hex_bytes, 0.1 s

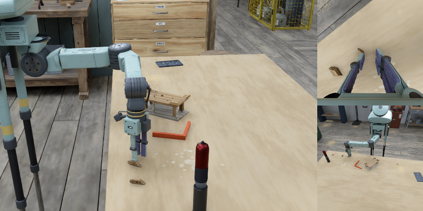R -76 725 1212, 0 100 -1, 46 0 89, 30. Base. Camera 760, 0 41 91, 100 0 0

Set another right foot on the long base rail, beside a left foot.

8017EE7F3800800800C06800800800
